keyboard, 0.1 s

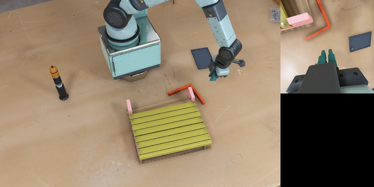R 288 1110 962, -15 97 20, -15 -22 96, 11. Camera 1219, -4 78 62, 100 5 0

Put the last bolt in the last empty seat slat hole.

> d4 f3 w22 k1 j1
